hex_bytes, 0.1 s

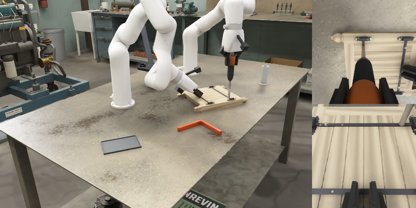R 196 538 1388, 71 66 27, 35 0 -94, 14. L 356 369 1370, 0 100 -3, -94 -1 -35, 37. Camera 596, -1 39 92, 100 3 0

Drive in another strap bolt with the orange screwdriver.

800800800800800800D6E800800800800800800FFF
